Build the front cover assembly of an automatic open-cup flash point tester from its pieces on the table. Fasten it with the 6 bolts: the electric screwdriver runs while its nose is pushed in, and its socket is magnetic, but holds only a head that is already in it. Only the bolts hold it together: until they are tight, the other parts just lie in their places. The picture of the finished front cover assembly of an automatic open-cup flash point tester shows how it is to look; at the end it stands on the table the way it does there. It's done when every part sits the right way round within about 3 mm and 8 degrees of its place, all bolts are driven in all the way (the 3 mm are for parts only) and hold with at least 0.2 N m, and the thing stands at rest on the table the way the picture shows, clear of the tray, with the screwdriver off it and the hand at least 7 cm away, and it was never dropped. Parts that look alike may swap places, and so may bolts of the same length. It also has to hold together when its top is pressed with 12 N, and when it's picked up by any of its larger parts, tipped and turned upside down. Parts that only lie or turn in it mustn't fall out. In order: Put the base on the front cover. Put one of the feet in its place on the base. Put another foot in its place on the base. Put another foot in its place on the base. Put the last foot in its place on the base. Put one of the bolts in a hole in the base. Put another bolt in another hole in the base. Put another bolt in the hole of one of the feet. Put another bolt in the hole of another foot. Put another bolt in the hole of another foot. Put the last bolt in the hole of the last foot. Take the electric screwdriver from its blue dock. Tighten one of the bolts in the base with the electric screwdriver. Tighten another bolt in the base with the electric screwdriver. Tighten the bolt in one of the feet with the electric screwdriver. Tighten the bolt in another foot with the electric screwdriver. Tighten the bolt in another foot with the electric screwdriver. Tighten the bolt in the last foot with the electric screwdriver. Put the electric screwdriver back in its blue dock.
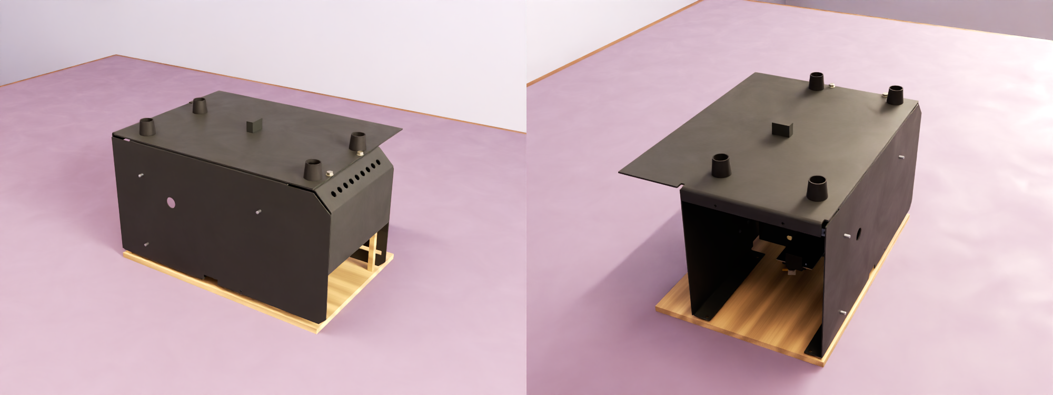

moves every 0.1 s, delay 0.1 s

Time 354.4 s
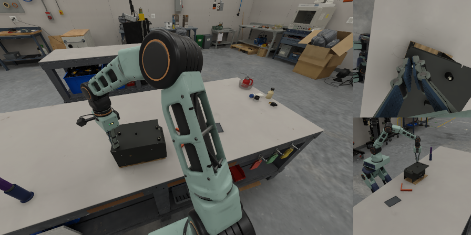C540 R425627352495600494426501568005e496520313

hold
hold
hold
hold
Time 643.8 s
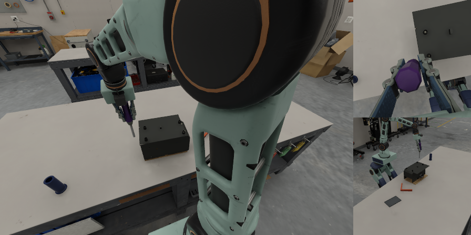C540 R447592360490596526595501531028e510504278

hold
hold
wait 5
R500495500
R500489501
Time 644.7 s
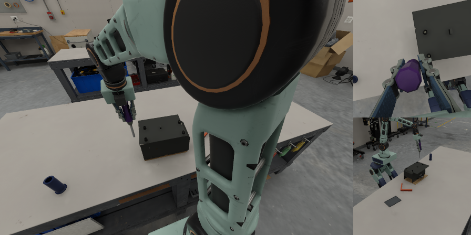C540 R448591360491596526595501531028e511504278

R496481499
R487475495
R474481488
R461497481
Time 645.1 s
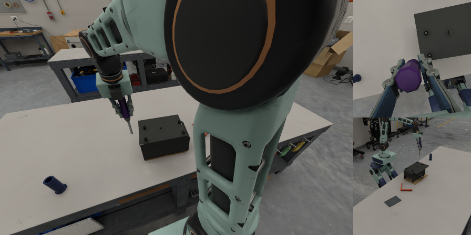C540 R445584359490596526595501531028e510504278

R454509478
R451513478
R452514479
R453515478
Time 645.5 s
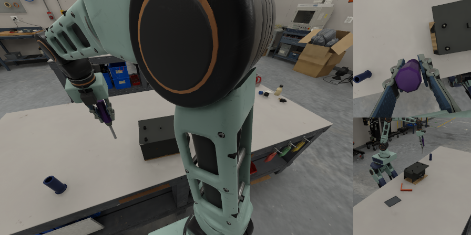C540 R426586351491596526595500531028e503506282

R454514478
R454512480
R454512481
R453514478
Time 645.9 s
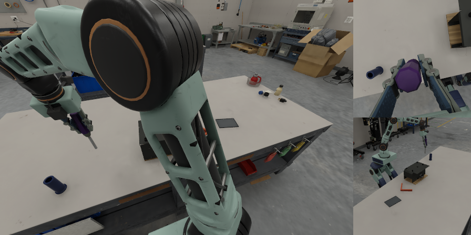C540 R406592342491596526595500531028e490511287

R454516477
R455515478
R455514481
R454514481
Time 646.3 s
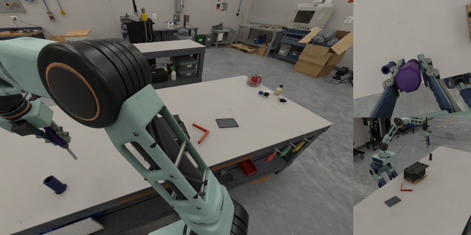C540 R385599333491596526595500531028e474520289

R455514481
R456514481
R461513483
R468511486
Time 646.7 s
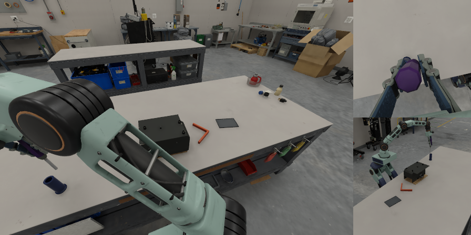C540 R366605325491596526595500531028e457534288

R479509491
R490509496
R498507499
hold
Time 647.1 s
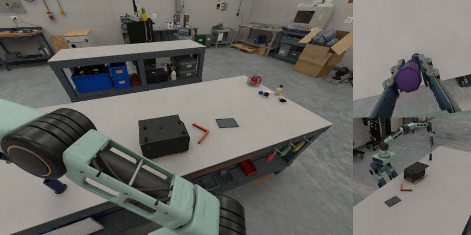C540 R356611321491596526595501531028e448545287

hold
hold
hold
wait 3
R501501498
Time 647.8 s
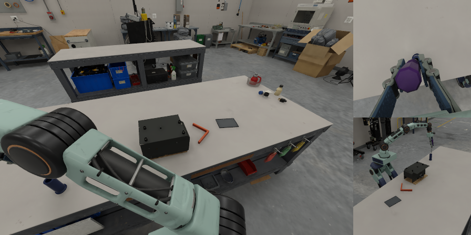C540 R356611321491596526595501531028e448544287

R502505496
R502510494
R502518495
R502525497
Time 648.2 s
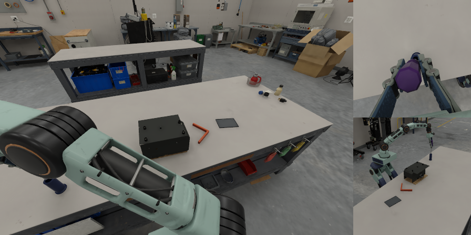C540 R357616319491596526595501531028e449543286

R501528499
R501527501
R501526502
R501526502499500500500
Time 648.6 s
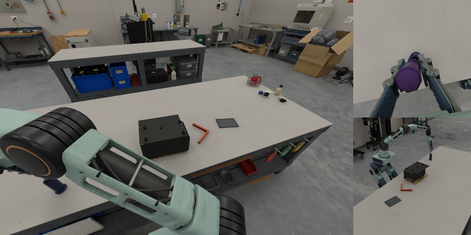C540 R357628319491596526595501531028e448545287

R501524500
R500519499
R500513498
R500508498
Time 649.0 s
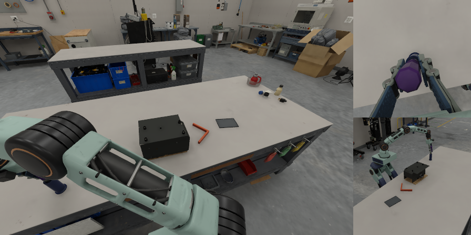C540 R357637319491596525595501531028e447547287

hold
R500500500
hold
hold
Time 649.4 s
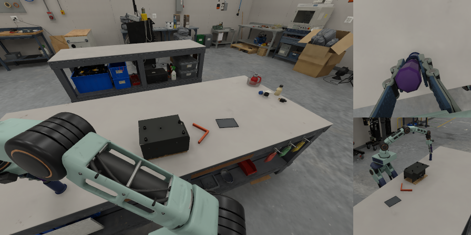C540 R357639319491596525595501531028e446547287

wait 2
R500500499
R500501499
R500503499
R500499499
hold
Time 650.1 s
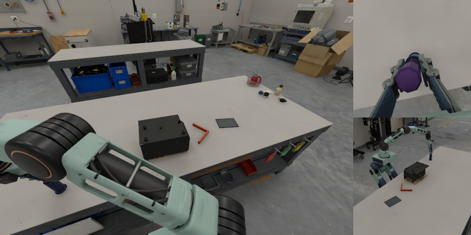C540 R357639319491596526595501531028e446548287

hold
hold
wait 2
R500499499500500500522
hold
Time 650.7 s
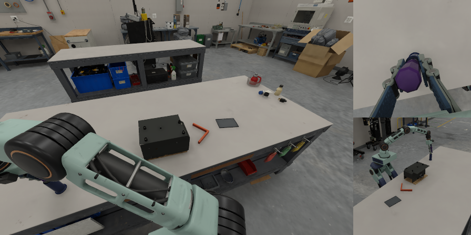C540 R357639319491596526595501531028e446548287

hold
hold
hold
hold
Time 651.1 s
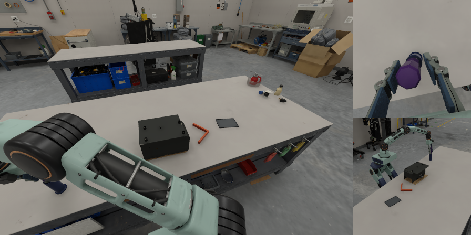C540 R357638319491596526595501531050e446547287

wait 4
R500497500500500500505
R500491500
R500481501500500500508
R500469501
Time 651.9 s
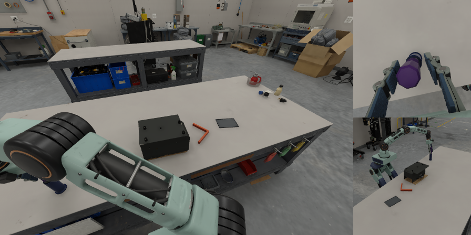C540 R357636319491596526595501531058e447546287

R500460501500500500506
R500456500
R500457500500500499503
R501465501
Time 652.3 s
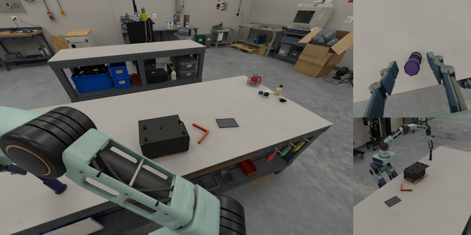C540 R357621319490596526595501531064e449543286

R500474501500500500500
R500482500
R500488500
R500495500
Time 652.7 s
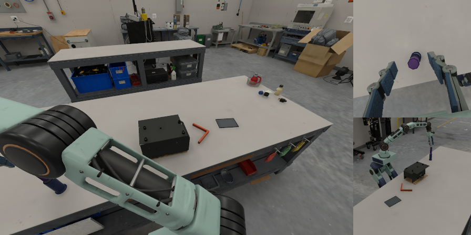C540 R357608319491596525595501531068e449542286

R500498500500500500505
hold
hold
R500501500500500500497
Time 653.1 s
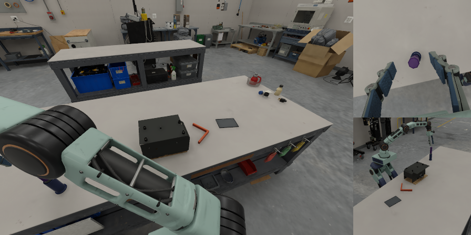C540 R357607319491596525595501531073e449542286

hold
hold
hold
hold
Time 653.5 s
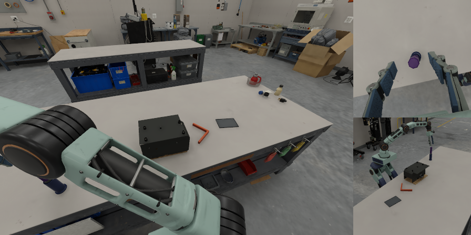C540 R357607319491596525595501532070e449542286

hold
hold
hold
hold
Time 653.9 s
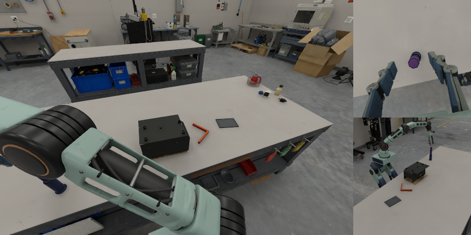C540 R357607319491596525595501531070e449542286

hold
hold
hold
hold
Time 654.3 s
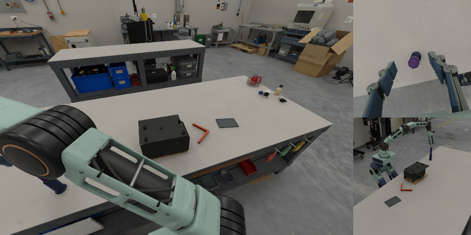C540 R357607319491596525595501531070e449542286

done
